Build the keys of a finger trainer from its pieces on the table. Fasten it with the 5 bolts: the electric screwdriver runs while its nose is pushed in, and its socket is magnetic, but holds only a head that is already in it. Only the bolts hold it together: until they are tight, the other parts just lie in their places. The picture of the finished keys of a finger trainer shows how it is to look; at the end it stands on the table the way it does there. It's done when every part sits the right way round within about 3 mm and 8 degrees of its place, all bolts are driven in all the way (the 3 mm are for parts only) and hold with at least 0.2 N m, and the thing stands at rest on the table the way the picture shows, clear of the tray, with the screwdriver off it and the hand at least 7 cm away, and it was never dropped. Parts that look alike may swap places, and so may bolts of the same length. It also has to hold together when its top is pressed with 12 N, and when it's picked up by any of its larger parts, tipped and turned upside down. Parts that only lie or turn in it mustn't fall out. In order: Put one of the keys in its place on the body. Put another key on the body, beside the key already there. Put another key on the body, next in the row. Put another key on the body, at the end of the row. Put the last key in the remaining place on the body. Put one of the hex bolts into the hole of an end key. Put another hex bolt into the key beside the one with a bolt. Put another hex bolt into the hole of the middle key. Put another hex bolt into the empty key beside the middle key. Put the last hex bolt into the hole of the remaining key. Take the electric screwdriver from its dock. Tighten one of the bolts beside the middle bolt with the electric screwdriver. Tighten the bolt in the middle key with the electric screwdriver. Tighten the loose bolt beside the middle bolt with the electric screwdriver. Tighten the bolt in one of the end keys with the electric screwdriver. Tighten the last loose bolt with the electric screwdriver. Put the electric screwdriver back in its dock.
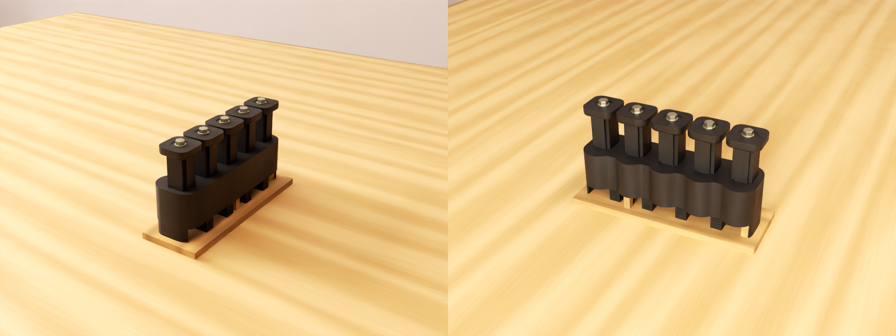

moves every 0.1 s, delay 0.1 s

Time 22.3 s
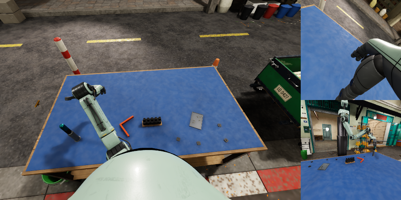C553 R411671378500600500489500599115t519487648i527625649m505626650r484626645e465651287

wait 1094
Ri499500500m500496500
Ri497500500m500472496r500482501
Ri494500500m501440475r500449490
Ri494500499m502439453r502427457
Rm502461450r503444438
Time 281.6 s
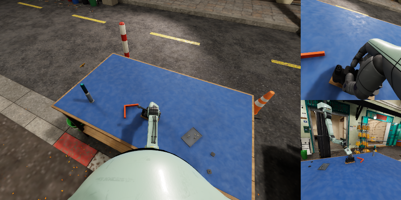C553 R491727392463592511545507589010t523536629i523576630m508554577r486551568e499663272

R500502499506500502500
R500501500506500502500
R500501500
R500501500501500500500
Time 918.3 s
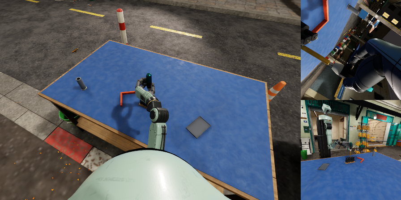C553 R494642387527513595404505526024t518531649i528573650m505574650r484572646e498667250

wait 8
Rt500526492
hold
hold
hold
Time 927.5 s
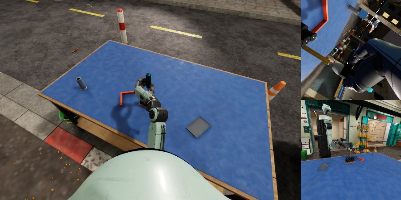C553 R493642388527513595404505526024t519530649i527573650m505573650r484572646e498667250

hold
hold
R500499499t499526492
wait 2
Ri500484494
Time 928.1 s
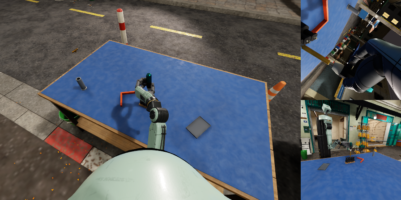C553 R494642387527513595404505526024t518531649i527573650m505573650r484572646e498667250

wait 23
Rt500526493
hold
hold
hold
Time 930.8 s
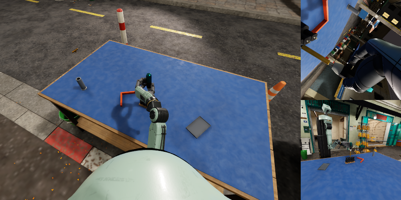C553 R494642387527513595404505526024t518530649i527573650m505573650r484572646e498667250

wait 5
R500502500e500506501
R500507500e500510501
R500508500
Ri500485495
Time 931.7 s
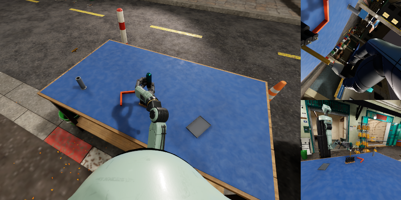C553 R494641388527513595404505527024t518530649i527573650m505573650r484572646e498667250

hold
hold
hold
hold
Rt501526493
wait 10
Rm500496498
hold
Rt502526493
Rt502529491i499484494m500495498
R500504500t504538486i498478491m500492497r501495498
R500505501t504540486
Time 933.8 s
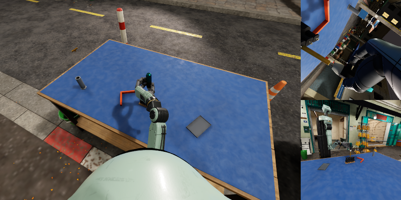C553 R494641388527512595404505527024t518531649i528573650m505573649r484572646e498667250

R501506501i499477491
R501507501
R501507501
R500507501
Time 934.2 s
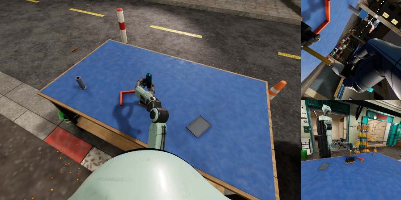C553 R494642388527512596404505527023t518531649i527573650m504573649r484572646e498667250

hold
R500507500
hold
R500507500
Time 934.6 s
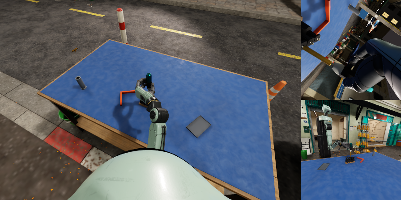C553 R494643388527512596404505527023t517531649i527573650m504574649r484573646e498667250

R500508500
hold
R500508501t505539486
R500508501
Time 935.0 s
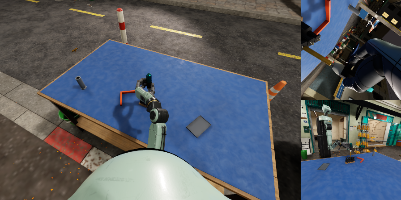C553 R494643388527512596404505527023t517531649i527573650m504573649r484572646e498667250

R500508501
R500509501
hold
Rt506539486
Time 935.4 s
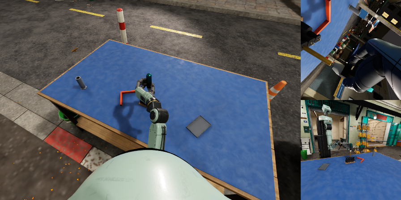C553 R494643388527512596404505527023t517531649i527573650m504574649r484573646e498667250

R500509500
hold
hold
hold
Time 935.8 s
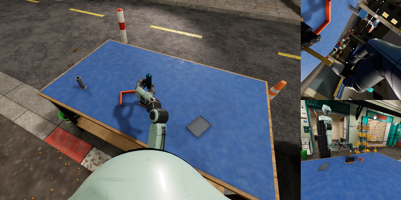C553 R494643388527512596404505527023t517531649i527573650m504573649r484572646e498667249

hold
R499508501
hold
hold
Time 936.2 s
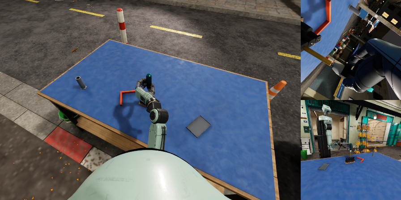C553 R494644388527512596404505527023t517531649i527573650m504573649r484573646e498667249

hold
hold
hold
hold
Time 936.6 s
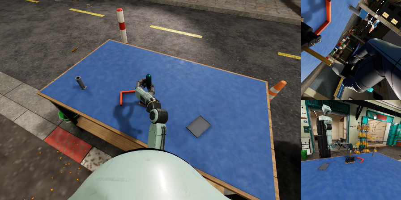C553 R494644388527512596404505527023t517531649i527573650m504573649r484573646e498667249

hold
Rt507541485m501494498r500497499
Rm501493497r500496499
hold
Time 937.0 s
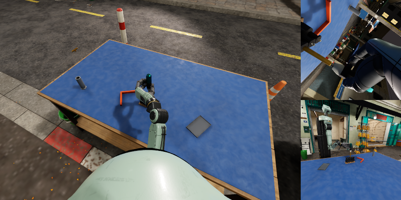C553 R494644388527512596404505526023t518531649i527573650m504573649r484572646e498667249

Rm501492497
Ri499477490r501494498
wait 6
Rr500495498
hold
hold
hold
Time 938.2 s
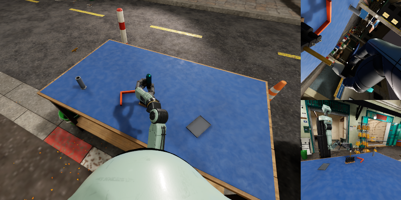C553 R494644388527512595404505527023t517531649i525573650m505573650r483572646e498667249

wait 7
R498507502498500499500t507536488i501478491m500493497r501496499
R493507504496500495500t507533489i501480492
R488508505495500492500t507531490i501481493m500494498
R487509506494500491500t506530491i500482493m501495498
R487509507493500490500t506529491i500483494
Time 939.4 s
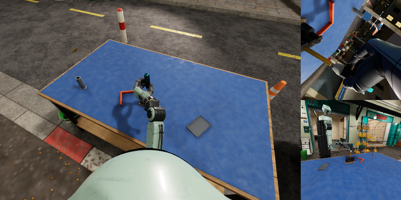C553 R491644389528513595405513527023t517531649i527573650m504573649r484573646e498667252

R487509507493500490500t506529492i500484495m501496499
R486508507493500490500t506528492r500497499
R485507507493500489500i500485494
R484506508492500488500i499485494
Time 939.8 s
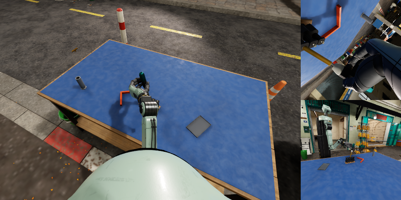C553 R485645392531516594408529526024t518530649i528573650m505573650r484572646e497666258

R485507508492500488500t505527492m500496498
R488506506494500491500i499485495
R494504502497499495500t505527493
R500497500499499500500
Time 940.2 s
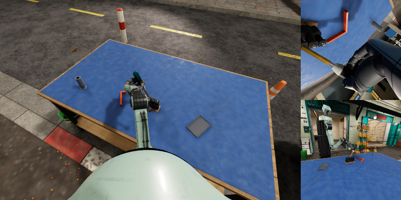C553 R479647395534518592415548522024t518531649i528573650m504574650r483573646e494664266

R505484498500500503500
R506478498502500506500
R506484498505500509500t502525493
R506492497506500512500t501525493i499482494
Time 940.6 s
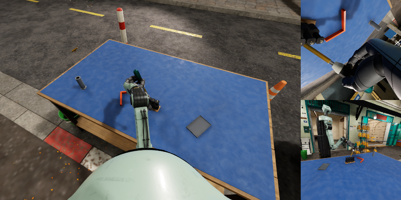C553 R480641394533519592413544522024t521532649i528575651m504574650r483572646e494664268

R507495496506500513500
R509497495507500513500
R509499495507500512500
R509500495507500512500t500525493
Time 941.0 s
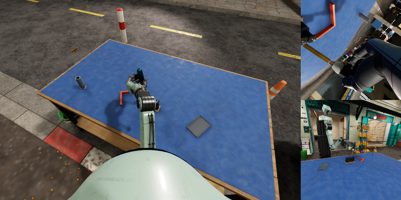C553 R484639392529516594406522525024t521532649i529575651m504574650r483572646e497666259

R509501496507500512500
R508502496505501510500
hold
R501499499501500501500t500525493
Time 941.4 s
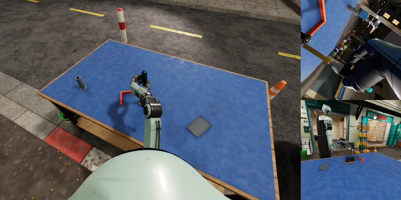C553 R487639391527514595404505527024t521532649i529575651m504574650r483572646e498666254

hold
hold
Rt499525493
hold
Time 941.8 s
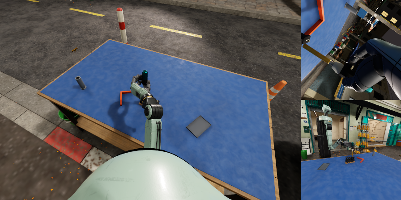C553 R487639391527513595404503527024t520531649i529575651m504574650r483572646e498667253

hold
hold
hold
R500499500
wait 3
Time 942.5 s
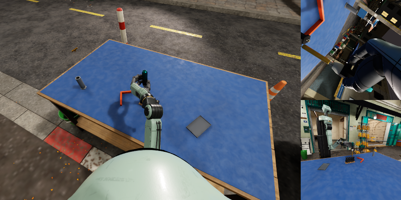C553 R487639391527513595404504527024t520531649i529574650m504574650r483572646e498667254

Rm501495498
Rt499525493
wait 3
Rr501496499
hold
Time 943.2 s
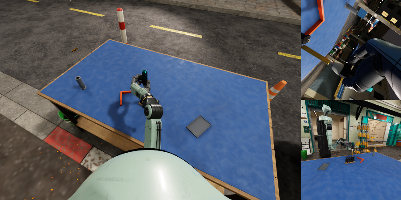C553 R487639391527513595404504527024t519531649i529574650m505574650r483573646e498667254

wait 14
Ri498483493
Rt499525493
hold
hold
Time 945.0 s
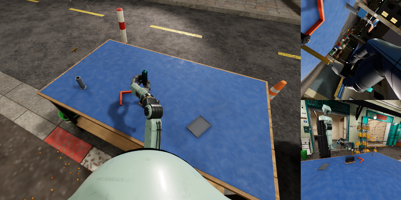C553 R487639391527513595404504527024t519531649i528574650m505574650r484573646e498667254

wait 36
Rr500495498
hold
hold
Rr501496499
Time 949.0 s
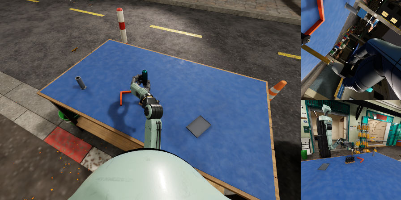C553 R487639391527513595404504527024t519531649i528574650m505574650r484572646e498667254

hold
hold
hold
Ri499484494
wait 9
R500500500
R501500501
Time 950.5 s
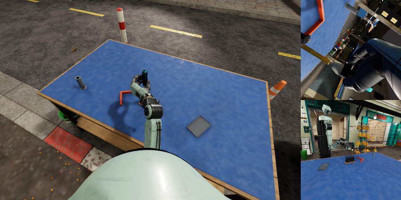C553 R487639391527513595404504527024t519531649i528574650m505574650r484573646e498667254

R502500501
hold
R500500500
hold
R500499501
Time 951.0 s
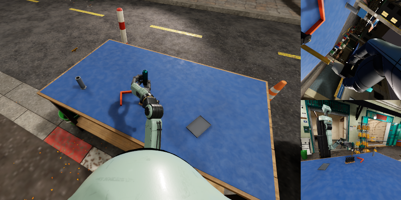C553 R488640391527513595404504527024t519531649i528574650m505574650r484573646e498667254

hold
hold
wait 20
Rr500495498
hold
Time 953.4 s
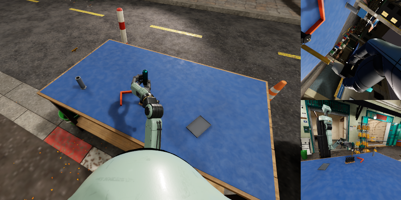C553 R488639392527513595404504527024t519531649i528574650m505574650r484573646e498666254

hold
hold
Rr501496499
hold
hold
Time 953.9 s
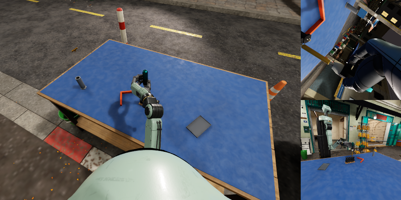C553 R488639392527513595404504527024t519531649i528574650m505574650r484572646e498666254

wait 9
Rr500495498
R500502499e500506501
R500506499e500510501
R500508500e500510501
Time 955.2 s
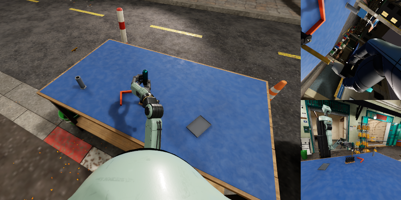C553 R488639391527513595404503527024t519531649i528574650m505574650r484572646e498666254

R500508500
hold
hold
hold
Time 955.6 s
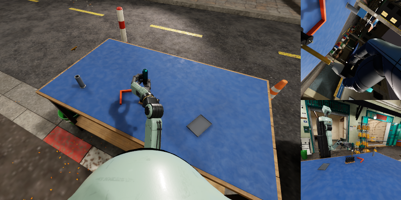C553 R488638392527512595404503527024t518531649i528574650m505574650r484572646e498666255

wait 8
Rt501526493
hold
hold
Ri499484495
hold
hold
hold
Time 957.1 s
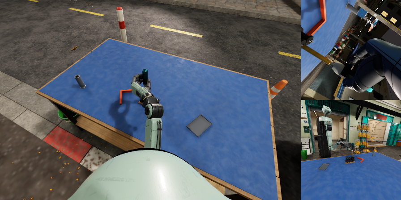C553 R488638392527512595404503527024t518531649i527574650m505574650r484572646e498666255

Rt503535488i499479492m500493497
R500505500t503538486i499477491m500492497r501494498
R499506500t503539486
R499507500
R500508500t504539486i499477490
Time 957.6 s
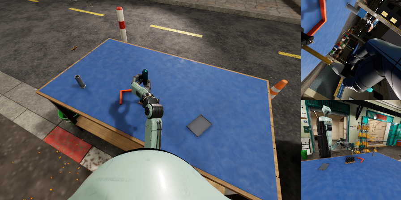C553 R488639392527512596404503527023t518531649i527573650m504574650r484573646e498667254

hold
R500507500
Rm501492497
R500507501
